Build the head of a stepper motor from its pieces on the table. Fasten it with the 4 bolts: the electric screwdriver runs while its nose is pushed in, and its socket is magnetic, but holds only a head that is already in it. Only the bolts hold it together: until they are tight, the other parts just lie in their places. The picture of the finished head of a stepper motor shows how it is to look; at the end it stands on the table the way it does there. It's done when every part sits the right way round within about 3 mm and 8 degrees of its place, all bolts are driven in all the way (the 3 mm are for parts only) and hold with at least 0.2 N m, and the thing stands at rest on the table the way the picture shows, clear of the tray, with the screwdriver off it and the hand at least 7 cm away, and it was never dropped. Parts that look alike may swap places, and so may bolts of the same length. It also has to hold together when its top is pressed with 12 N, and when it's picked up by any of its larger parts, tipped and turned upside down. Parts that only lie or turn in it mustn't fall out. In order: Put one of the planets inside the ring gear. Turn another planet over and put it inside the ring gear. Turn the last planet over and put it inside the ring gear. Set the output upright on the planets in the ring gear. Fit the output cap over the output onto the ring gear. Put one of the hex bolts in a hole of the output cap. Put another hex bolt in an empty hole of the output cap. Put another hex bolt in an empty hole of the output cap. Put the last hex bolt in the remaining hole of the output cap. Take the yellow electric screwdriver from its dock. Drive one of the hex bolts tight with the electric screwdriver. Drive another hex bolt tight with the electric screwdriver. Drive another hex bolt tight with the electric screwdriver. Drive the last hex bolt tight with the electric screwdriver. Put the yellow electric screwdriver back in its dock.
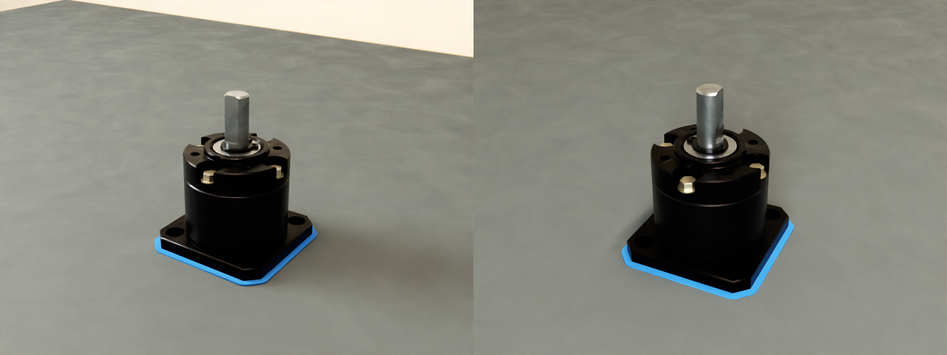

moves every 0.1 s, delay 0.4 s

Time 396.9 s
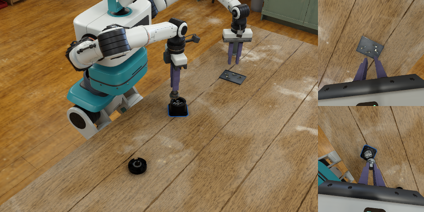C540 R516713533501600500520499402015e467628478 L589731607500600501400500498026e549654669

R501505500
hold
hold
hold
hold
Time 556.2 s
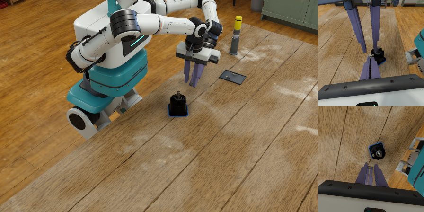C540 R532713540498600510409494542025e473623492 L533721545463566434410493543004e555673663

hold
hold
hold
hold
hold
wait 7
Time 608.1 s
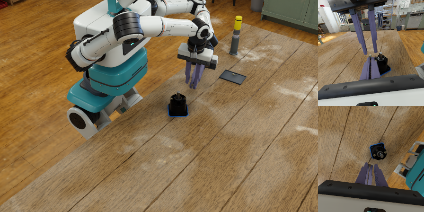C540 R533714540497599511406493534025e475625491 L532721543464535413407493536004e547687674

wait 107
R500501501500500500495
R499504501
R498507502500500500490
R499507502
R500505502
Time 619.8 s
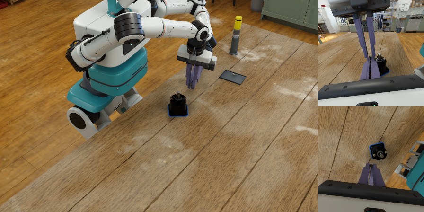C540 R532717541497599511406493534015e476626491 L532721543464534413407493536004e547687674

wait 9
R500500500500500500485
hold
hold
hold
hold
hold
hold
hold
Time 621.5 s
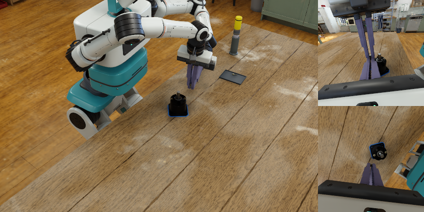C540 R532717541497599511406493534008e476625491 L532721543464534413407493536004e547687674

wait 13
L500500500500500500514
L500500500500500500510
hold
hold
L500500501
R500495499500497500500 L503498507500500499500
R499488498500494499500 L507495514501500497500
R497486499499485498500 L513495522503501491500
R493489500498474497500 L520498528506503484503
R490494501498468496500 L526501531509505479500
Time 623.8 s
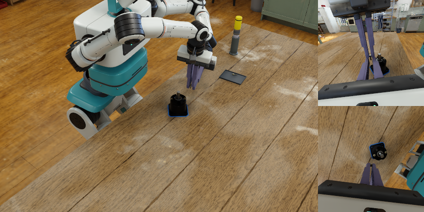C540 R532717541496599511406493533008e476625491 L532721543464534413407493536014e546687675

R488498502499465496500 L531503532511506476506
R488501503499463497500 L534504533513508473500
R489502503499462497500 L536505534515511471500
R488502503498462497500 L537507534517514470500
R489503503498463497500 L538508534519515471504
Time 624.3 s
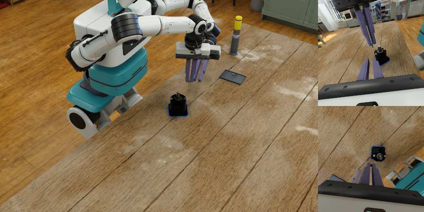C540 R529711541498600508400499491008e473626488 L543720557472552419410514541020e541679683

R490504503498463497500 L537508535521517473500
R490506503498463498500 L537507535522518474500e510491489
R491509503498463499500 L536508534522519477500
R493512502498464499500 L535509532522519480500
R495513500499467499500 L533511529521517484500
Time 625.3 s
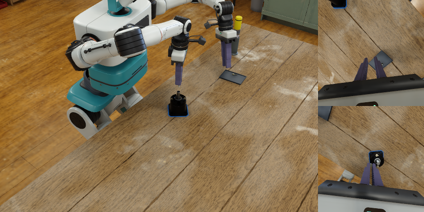C540 R518718544501600501492501400008e477635482 L582726593514597480480523595024e547673676

R500507500e500501502 L509516505506505497505
R500503500 L505513501503502498505e502501497
Re497502501 L502508501502501499497
Le501497499
hold
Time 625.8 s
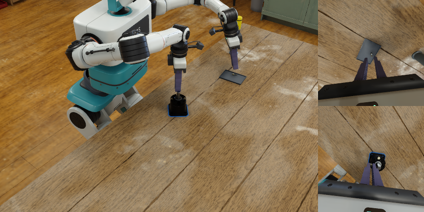C540 R518726544502600500505500400008e480638482 L593734602524597499500501600028e550674672

hold
L499501500
hold
hold
hold
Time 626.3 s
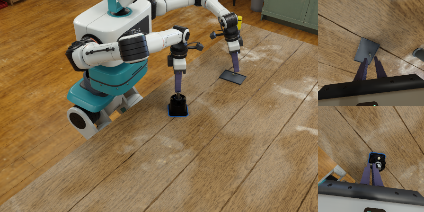C540 R518726544502600500505500400008e479638482 L594737602526597501501499600026e550674672

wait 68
R500501500
R499504500
R499505499
R499505499
R499504499
hold
hold
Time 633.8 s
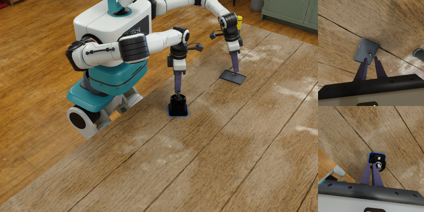C540 R518728543502600500505500400008e479638482 L594737602526597501501499600026e550674672

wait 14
R501500501
hold
hold
hold
hold
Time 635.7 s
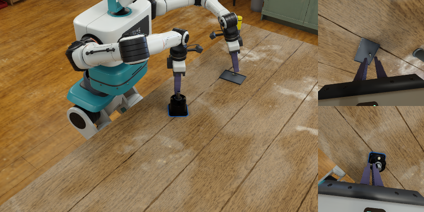C540 R518729543502600500505500400008e479639482 L594737602526597501501499600026e550674672

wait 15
R500502500
R500505500e500506501
R500505501
hold
hold
hold
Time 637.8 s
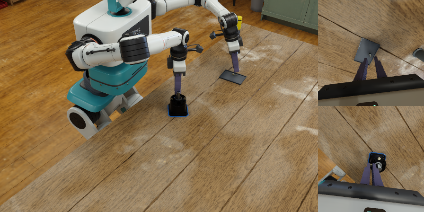C540 R518730543502600500505500400008e480640482 L594737602526597501501499600026e550674672

hold
hold
hold
hold
hold
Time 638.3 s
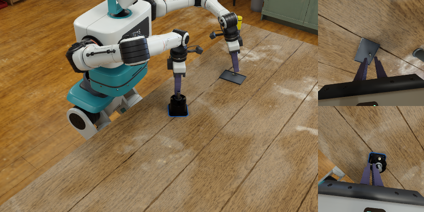C540 R518730543502600500505499400008e480640483 L594737602526597501501499600026e550675672

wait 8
R500500501500500500514
R500500501500500500505
hold
hold
hold
hold
hold
hold
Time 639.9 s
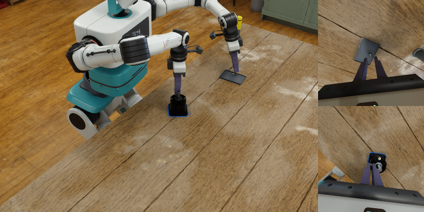C540 R518730544502600499505499400014e480640483 L594737602526597501501499600026e550675672

hold
hold
hold
hold
hold
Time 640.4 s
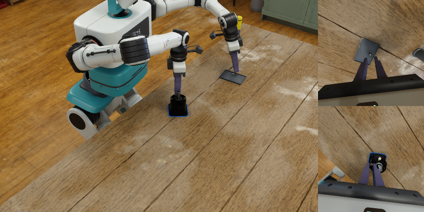C540 R518730544502600500505499400013e480640483 L594737602526597501501499600026e550675672

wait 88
L500500500500500500489
L502504499
L504509499500501500484
L504512500
L503512500
L503509500
L502506499
L501505499
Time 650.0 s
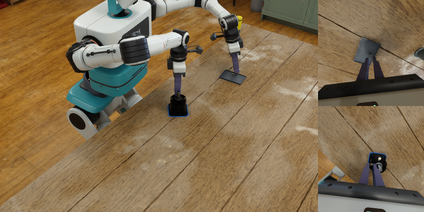C540 R518730544502600500505499400013e480640483 L595740602525597501502499600010e550676671

L501505500
L501504500
hold
hold
L501501500499501500491
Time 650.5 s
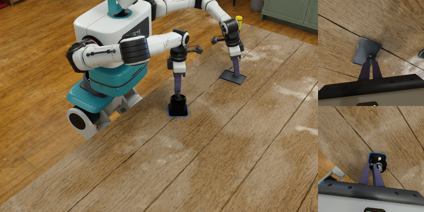C540 R518730544502600500505499400013e480640483 L596744601526597501502499600010e551677671

hold
L501501500500500500500
hold
L500502499
hold
hold
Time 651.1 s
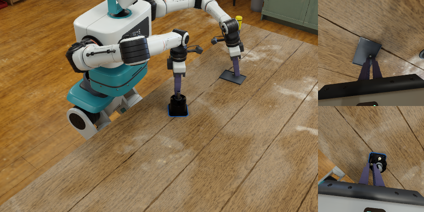C540 R518730544502600500505499400013e480640483 L596744601525597500503499600010e551677671

hold
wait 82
R500496500 L500498500
R501488500 L500491500
R501479500501503500500 L498480497497497502500
R500472500501510500500 L493473494493493504500
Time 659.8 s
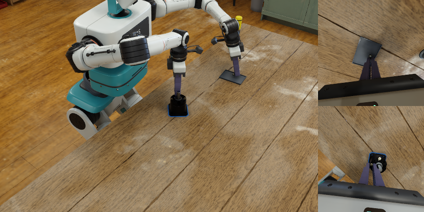C540 R518730544502600500505499400013e480640483 L596744601526597500502499600004e551677671

R502471500502519501503 L487472490490490506500
R504475501503529502500 L481475485488488508500
R506480502503536502505 L475480479487486510500
R509483502503538503500 L470485475485484513500
R511486502503538504508 L468488473484483515500
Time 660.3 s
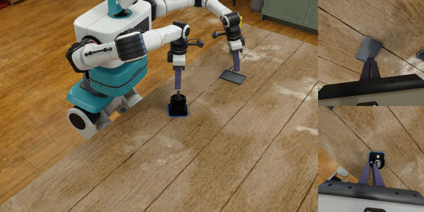C540 R518719544501600501489501401013e476635482 L593733599521598493493508599004e550675672

R512490503503538504500 L467490472484482517500
R512492503503538504510 L466491470485481519500e496500505
R513493503503538504500e499492511 L465492469485481521500
R515495503502538505506 L464492470486481522500e496503506
R517495504502537506500 L464493472487482524500
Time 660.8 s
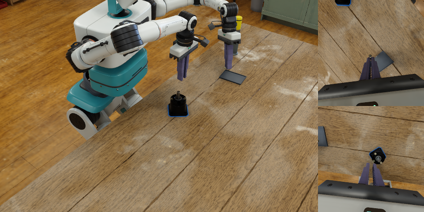C540 R524710545498600507427504432013e474630485 L577725586502595470458528586004e548675675

R517494504502536506500 L464491472488484524500
R515499504502533506500 L463494472490485525500
R513503504502529505500 L466493472491487524500
R509507504502524504500 L467493473492489522500
R505509504501517503500 L470494476494491518500
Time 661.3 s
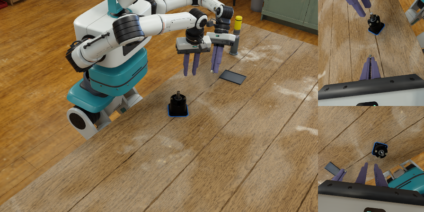C540 R532706547496599514400496497025e476626491 L557722570479580444421520558004e546677677

R502510502500509502500 L475495480496494514500
R501508501500504501500 L481497484497496510500
L488498489498498507500
L493499494499499504500e503498497
Re498501501 L497499498
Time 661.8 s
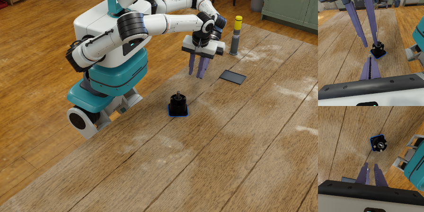C540 R536710548495598518407488535025e478627495 L540718556465562430409493540004e547681676

hold
hold
hold
hold
hold
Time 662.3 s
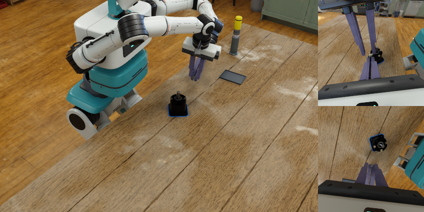C540 R537711548495598518408488537025e478627495 L536717553462558428408488538004e548680675

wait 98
R500501501500500500495
R499504503
R499506503500500500490
R499506503
R499505503
hold
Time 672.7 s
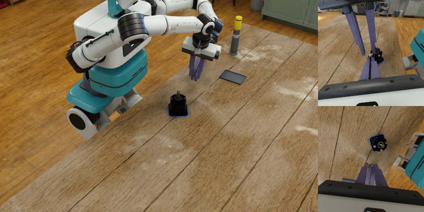C540 R536711549495598518408488537025e479627495 L536718553462558428408488538004e548680675

hold
hold
hold
hold
hold
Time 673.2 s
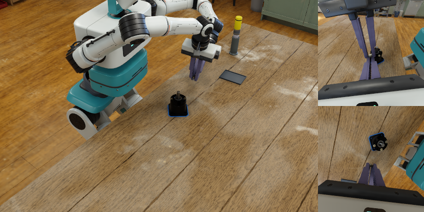C540 R536714550495598518408488537015e479628496 L536718553462558428408488538004e548680675

hold
hold
hold
hold
hold
hold
hold
hold
hold
R500500500500500500485
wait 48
L500500500500500500514
L500500500500500500510
hold
hold
R500498499500499500500 L501498502500500500497
R500491497500496499500 L504494508501499501500
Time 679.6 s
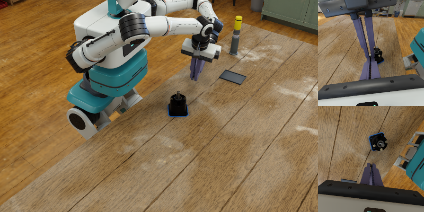C540 R536714550495598518408488537008e479628495 L536718553462558428408488538004e548680675

R498485494500490497500 L508490516503497502505
R495484490499480496500 L513486523507495505500
R491487487498471495500 L517485528510492508505
R488493484498466494500 L520485531513489509500
R486498482498463493500 L521485534515487510507
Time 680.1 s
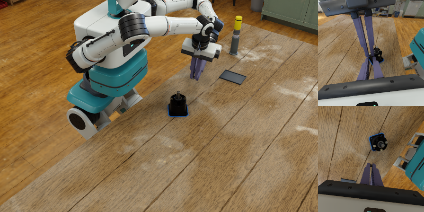C540 R536711549495598518406489532008e478627494 L537716556463559428408486537019e546679678

R486501483497462494500 L522486537517485511500
R487503484497462495500 L524487539518482512508
R487504485497463495500 L525486539519479512500
R486505485497463496500 L526486540521477512509
R486507486497462497500 L526487541521475512500
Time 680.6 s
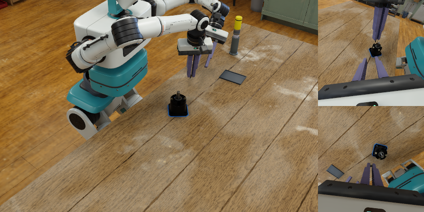C540 R530707541498599512404501473008e473629485 L547708573466568435407466513031e541674684

R488510487497462497500e494508488 L527487542521473511509
R489514488497463497500 L527487543522471510500
R491517489497464498500 L526487543521469508509
R495519492497468499500 L527487544520469507500
R497521495497475499500 L528487545520469506509
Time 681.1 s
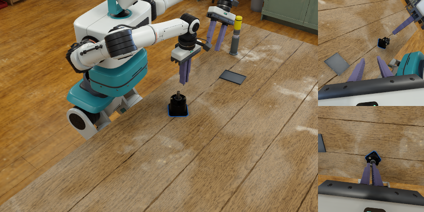C540 R522710533499600505446504416008e469633477 L561699595474583450423451459057e539670686

R498522498498485499500 L528486544519468504500e504488494
R499521499499493500500 L527485541517470502500e500481497
R500516500500497500500 L525486537514474500500e496474498
R500511500 L524488533512477499500e494472498
R500506500 L523489534511478499500e494475498
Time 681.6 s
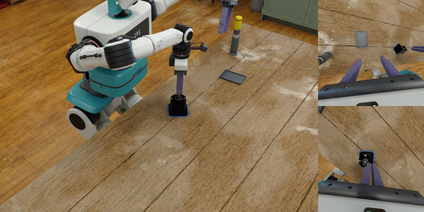C540 R519720529501600500501500400008e470640473 L575691618484594471470467410075e541666683

L523491535510478498504e494478498
L522495535509480497500
L520497533508483497500e498490498
L518502528506486498500
L515507523505489498500
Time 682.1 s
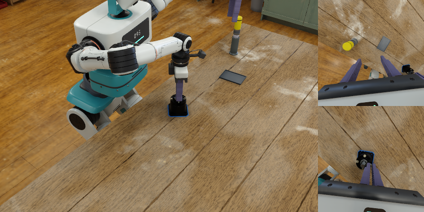C540 R519726529501600500505499400008e471642473 L588684637493599488516489402075e538653683

L510510515504493498497
L504510507502496499500
L501506501501498499500
hold
L500500500
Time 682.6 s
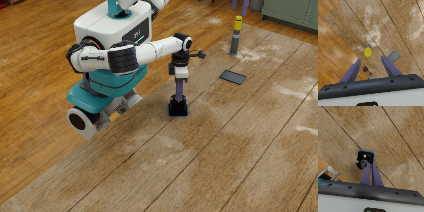C540 R519726529501600500505499400008e471642473 L598685652499600498542499409079e537651682

hold
L500500500
hold
hold
hold
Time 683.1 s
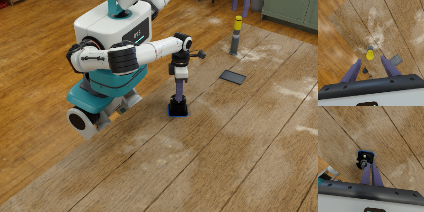C540 R519726529501600500505500400008e471642473 L598688653500600500545500410076e537652683

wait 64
R500503500
R500505500
R500506500
R501504501
hold
R500500500
hold
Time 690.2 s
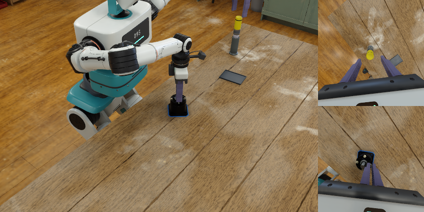C540 R519728529501600500505500400008e472643473 L598688653500600500545500410076e537652683

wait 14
R500501501
hold
hold
hold
hold
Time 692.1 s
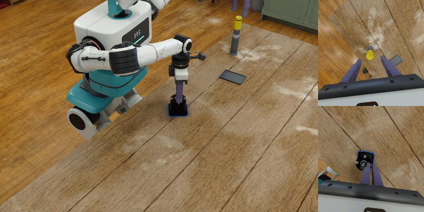C540 R519729529501600500505500400008e472643473 L598688653500600500545500410076e537652683

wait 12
R500502500
R500504500
R500505500
hold
hold
hold
hold
